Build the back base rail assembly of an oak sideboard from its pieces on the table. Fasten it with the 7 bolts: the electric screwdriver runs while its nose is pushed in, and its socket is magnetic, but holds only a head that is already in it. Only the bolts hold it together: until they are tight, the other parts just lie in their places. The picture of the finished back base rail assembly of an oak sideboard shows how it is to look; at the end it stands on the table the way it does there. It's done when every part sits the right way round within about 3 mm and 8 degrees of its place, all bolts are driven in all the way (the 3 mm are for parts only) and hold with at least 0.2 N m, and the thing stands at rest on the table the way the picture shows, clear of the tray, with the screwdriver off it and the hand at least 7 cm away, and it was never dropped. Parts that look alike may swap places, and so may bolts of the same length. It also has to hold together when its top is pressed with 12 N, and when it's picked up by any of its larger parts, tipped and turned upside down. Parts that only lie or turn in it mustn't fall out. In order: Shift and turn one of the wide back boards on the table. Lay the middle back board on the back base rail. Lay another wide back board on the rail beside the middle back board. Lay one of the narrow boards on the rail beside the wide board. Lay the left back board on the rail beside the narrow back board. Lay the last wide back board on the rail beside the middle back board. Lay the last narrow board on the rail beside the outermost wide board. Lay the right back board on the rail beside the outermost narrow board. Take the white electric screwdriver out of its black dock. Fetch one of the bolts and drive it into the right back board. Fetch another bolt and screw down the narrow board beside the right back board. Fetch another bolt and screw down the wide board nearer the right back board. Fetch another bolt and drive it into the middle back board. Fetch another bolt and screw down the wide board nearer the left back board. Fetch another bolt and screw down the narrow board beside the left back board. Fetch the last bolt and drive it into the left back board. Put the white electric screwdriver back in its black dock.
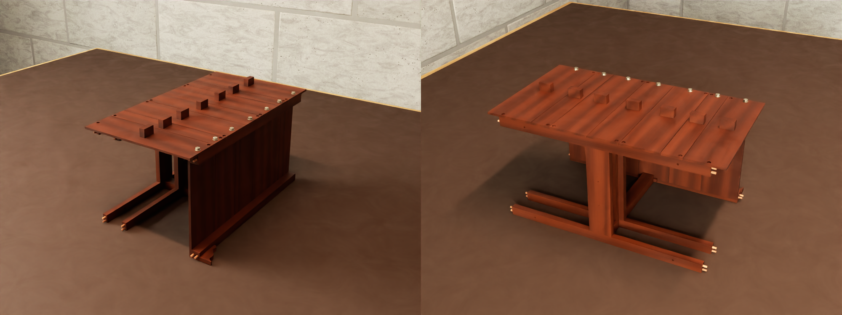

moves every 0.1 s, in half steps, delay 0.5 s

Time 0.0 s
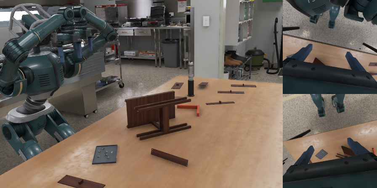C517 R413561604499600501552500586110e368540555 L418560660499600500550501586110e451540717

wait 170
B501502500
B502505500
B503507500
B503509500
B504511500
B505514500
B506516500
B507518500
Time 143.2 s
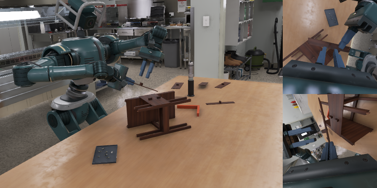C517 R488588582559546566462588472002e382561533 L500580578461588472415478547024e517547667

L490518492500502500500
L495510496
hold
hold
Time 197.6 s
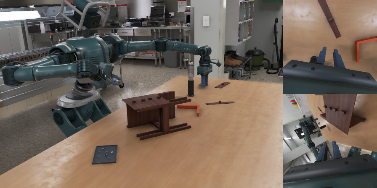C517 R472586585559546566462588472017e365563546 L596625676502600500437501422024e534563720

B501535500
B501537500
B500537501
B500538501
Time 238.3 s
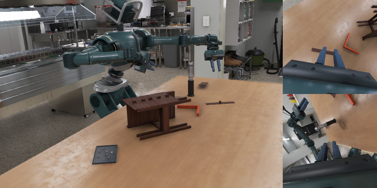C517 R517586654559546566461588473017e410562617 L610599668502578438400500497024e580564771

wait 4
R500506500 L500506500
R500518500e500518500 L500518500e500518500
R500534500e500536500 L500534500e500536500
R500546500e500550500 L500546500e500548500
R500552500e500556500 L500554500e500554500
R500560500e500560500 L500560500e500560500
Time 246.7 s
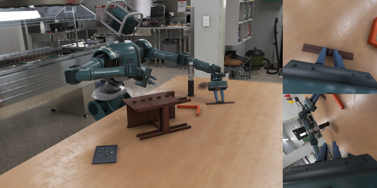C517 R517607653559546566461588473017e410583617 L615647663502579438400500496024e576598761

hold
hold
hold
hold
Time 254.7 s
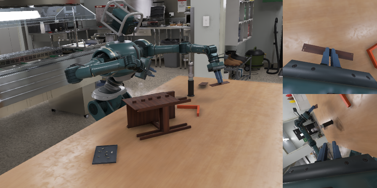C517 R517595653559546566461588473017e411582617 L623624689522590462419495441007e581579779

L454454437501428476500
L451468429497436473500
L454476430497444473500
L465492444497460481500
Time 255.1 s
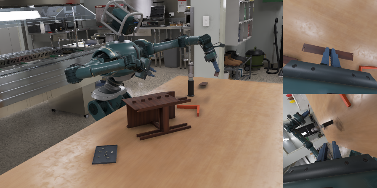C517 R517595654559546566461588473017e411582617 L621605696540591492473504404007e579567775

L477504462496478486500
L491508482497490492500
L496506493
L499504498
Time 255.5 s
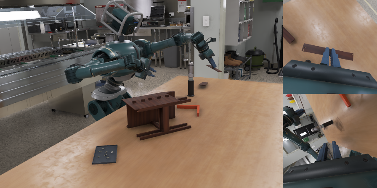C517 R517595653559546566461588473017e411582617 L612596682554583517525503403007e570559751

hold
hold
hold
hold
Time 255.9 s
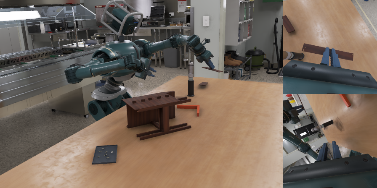C517 R517595653559546566461588473017e411582617 L608596676558578524540499408007e561560737

hold
B500497500
B500494500
B500490501
B500486501
B501482501
B501480501
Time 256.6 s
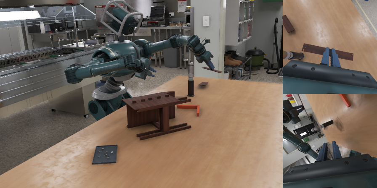C517 R517595653559546566461588473017e411582617 L608596676558578524540499408007e561561737

B501477501
B501474502
B501470502
B500469502
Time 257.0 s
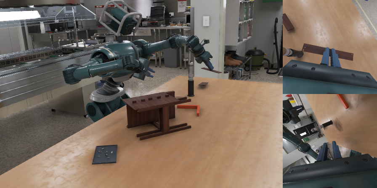C517 R515595650559546566461588473017e409582613 L606596673558578524540499408007e559561734

B500467502
B501465502
B502463502
B501462502
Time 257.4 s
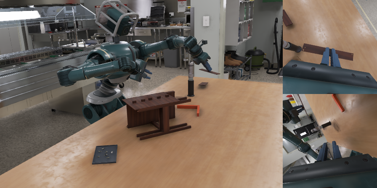C517 R510595642559546566461588473017e404582605 L601596665558578524540499408007e554561725

B501461502
B501462502
B501461502
B501462502
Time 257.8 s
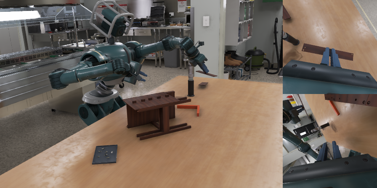C517 R503595630559546566462588472017e397582592 L594596653557578525541499409007e547561714

B501462502
B501463502
B501464502
B501466502
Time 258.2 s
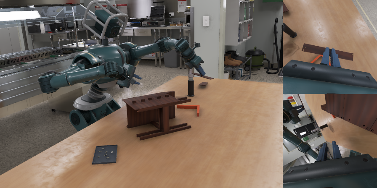C517 R495595614558546567462588472017e390582577 L585596638557578525541499409007e538561700

B501468502
B501471502
B501473502
B501476501
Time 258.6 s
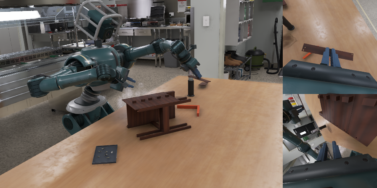C517 R487595600558546567462588472017e382582563 L577596625557578525542499409007e530561686

B500480501
B500483501
B500486501
B501490501
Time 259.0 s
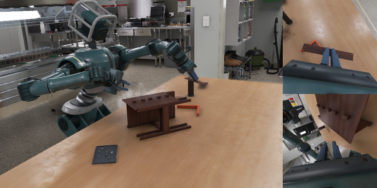C517 R481595589557546568462588472017e376582551 L571596614557578526542499409007e523561675

B500493500
hold
hold
hold
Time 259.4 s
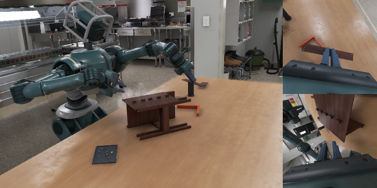C517 R477595582557546568462588472017e372582542 L567596607557578526543499410007e518561667

hold
hold
hold
hold
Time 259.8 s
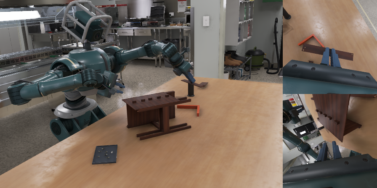C517 R475595580557546568462588472017e370582540 L565596605557578526543499410007e517561665

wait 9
L493500497
L483498492
L463498484500502500500
L439498476
L417502469500504500500
L409510464e471488474
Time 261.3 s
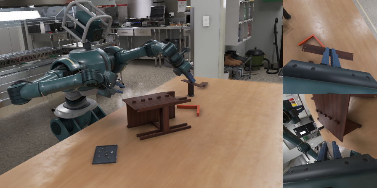C517 R475595580557546568462588472017e370582540 L565596605557578526543499410007e517561665

L420520469501502502500
L448528479
L475532490
L493526497500500500500
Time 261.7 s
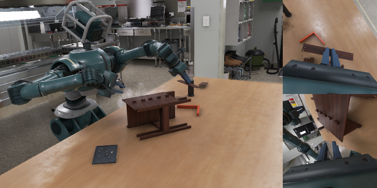C517 R475595580557546568462588472017e371582540 L560596603557578525542499409007e515560663

L500516500
hold
hold
hold
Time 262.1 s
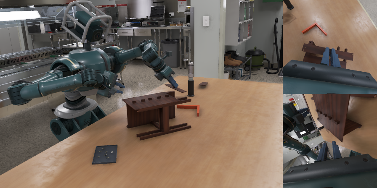C517 R475595580557546568462588472017e371582540 L542599595558578524540499408007e510559658

hold
hold
hold
hold
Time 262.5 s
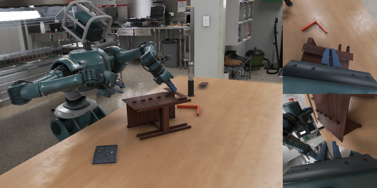C517 R475595580557546568462588472017e371582540 L541603595557578524540499408007e510561657

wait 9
L500504500
L501512502
L501518502
L501520502498500501500
L499520503
L499516503
hold
L499506498
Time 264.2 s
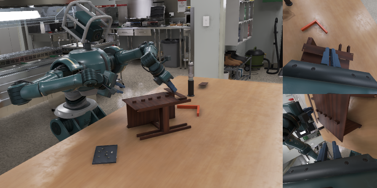C517 R475595580557546568462588472017e371582540 L541604595557578524540499408007e511562658

hold
hold
hold
hold
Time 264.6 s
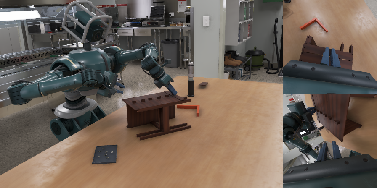C517 R475595580557546568462588472017e371582540 L541608595557578524540499408007e512563658

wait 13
L498506497
hold
L496504498
hold
hold
L500504500
hold
hold
hold
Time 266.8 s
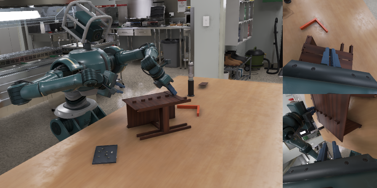C517 R475595580557546568462588472017e371582540 L540608595558578524540499409007e512563658

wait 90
L501502502500500500515
L501502502500500500513
hold
hold
L500498500
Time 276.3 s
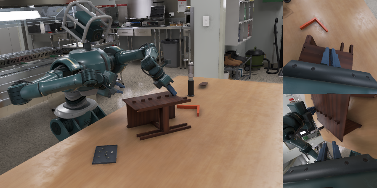C517 R475595580557546568462588472017e371582540 L540609595557578524540498408007e512564658

L500488500
L501474504501502502540
L505462516505508504540e501462516
L513456530508514509540e509448532
L521450553513526516540e523440557
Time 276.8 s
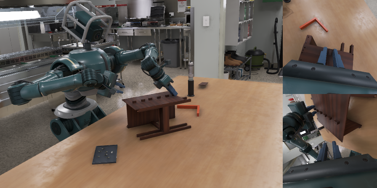C517 R475595580557546568462588472017e371582540 L540609595557578524540499408020e512564658

L527450571519536521500
L534452581521542524500e537458586
L536454579521542524500e528456587
L536456579519540521500
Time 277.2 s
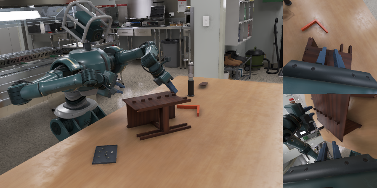C517 R475595580557546568462588472017e371582540 L541604597557579524538501407028e512560660

L535456582516540521500
L533458583515538519500
L532456584514536517500e505476583
L530456586514536517500e497472583
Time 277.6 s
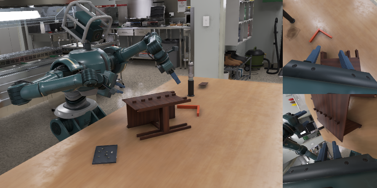C517 R475595580557546568462588472017e371582540 L546594610550584520513516402064e519549675

L534456588511536517500
L538462587511536517500
L543466587510536515500e499502568
L543466587510536515500e490492564
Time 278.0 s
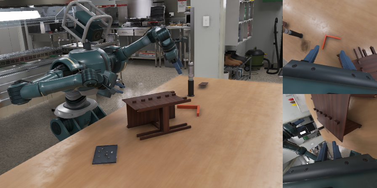C517 R475595580557546568462588472017e370582540 L553585628543589517480527406068e523543694

L541466591507536514500
L540470593507538514500e491502559
L540476596507538514500e485498553
L537478600507538514500
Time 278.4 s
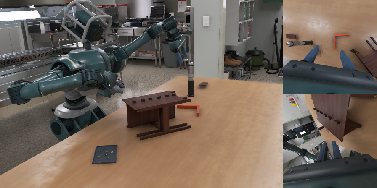C517 R475595580557546568462588472017e370582540 L560576647535593514452530418068e523540712

L535480599506540513500
L538488597504542514500
L541494595505544516500
L543504591504546514500e500512519
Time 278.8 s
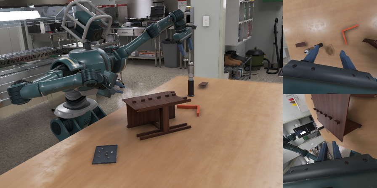C517 R475595580557546568462588472017e370582540 L568569666528595510429528436068e521540725

L541516588503548515500
L537532586503550515500
L534550581502550513500
L529564569501546512500
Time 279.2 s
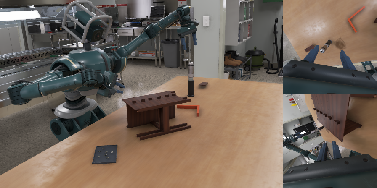C517 R475595580557546568462588472017e371582540 L575565688520598506410521461068e519543736

L524574561499540510500
L519586547498532508500
L516596535497524507500
L513598523498516504500
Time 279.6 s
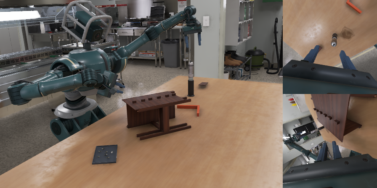C517 R475595580557546568462588472017e371582540 L583568708510599503401510496068e520546739

L509598518499510503500e498534526
L505584511500506500500
L501566504
L499542503
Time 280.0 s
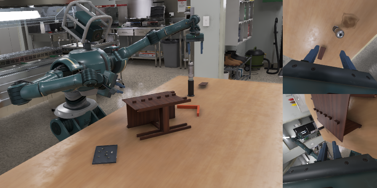C517 R475595580557546568462588472017e371582540 L588584722502600500403502525068e522555745

L501524502500500500500
L501510502
hold
hold
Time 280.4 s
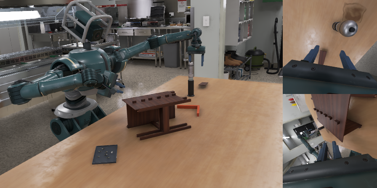C517 R476595580557546568462588471017e370581540 L590604726500600499406500534068e522563750

hold
hold
B500501500
B500504500
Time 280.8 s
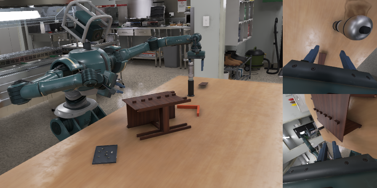C517 R475595580557546568462588472017e370581540 L590611727500600499406500534068e521565752

B500510500
B499517500
B499523500
B499528500
B499531500
B498534500
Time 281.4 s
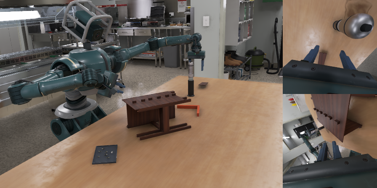C517 R476595581557546568462588472017e371581540 L591611728500600499406500534068e522565752

B498535500
B499534500
B499532500
B499530501
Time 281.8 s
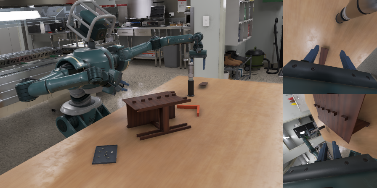C517 R481595590557546568462588472017e375581548 L596611737500600499406500534068e526565760

B499526501
B499522500
B499516500
B499509500
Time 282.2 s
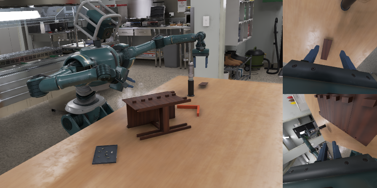C517 R488595603557546568462588472017e382581561 L603611750500600499406500534068e533565773

hold
hold
hold
hold
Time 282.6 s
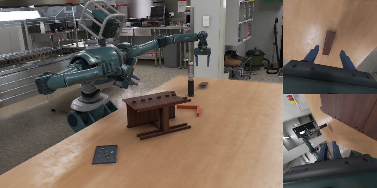C517 R494595613557546568462588471017e388581572 L608611760500600499406500534068e539565784

hold
hold
hold
hold
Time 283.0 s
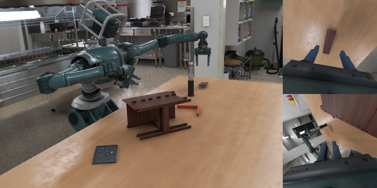C517 R494595614557546568462588471017e389581574 L609611761500600499406500534068e540565786

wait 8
L500508500
L499520498
L499544498
L500568500
L500578500
L501572497
L501556497500502500500
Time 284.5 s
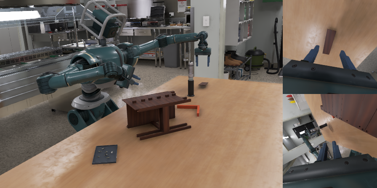C517 R494595614557546568462588471017e389581574 L609612761500600499406500534068e540565786

L500536500
L498518501
L498506501
hold
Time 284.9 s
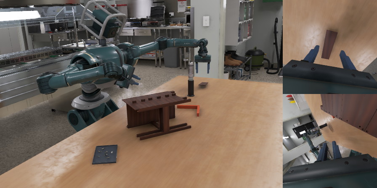C517 R494595614557546568462588471017e389581574 L609624761500600500406500534068e539570787

hold
hold
hold
hold
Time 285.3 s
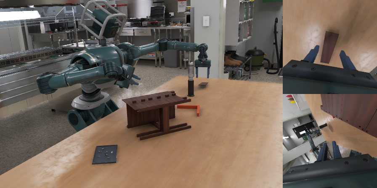C517 R494595614557546568462588471017e389581574 L608633761500600500406500535068e540572787

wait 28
L502508499
L502518496
L502534496
L501546497
L499548498
L500540500
L502528499
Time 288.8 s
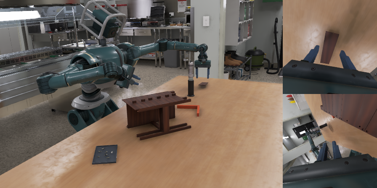C517 R494595614557546568462588471017e389581574 L609634760500600500406500535068e540573787

L502516499
L502508499
hold
hold
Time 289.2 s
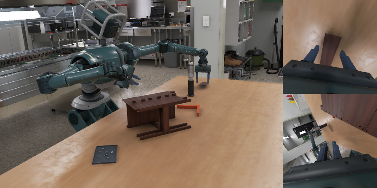C517 R494595614557546568462588471017e389581574 L609644760500600500406500535068e541575786

L498500501500500500460
L498500501500500500460
L500498500500500500460
L500498500500500500460
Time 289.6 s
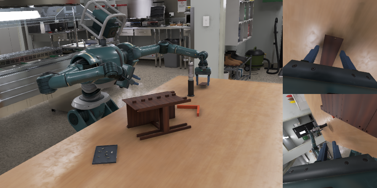C517 R494595614557546568462588471017e389581574 L609647760500600500406500535068e541577786

L500500500500500500460
L500500500500500500490
L500500500500500500490
L500500500500500500490
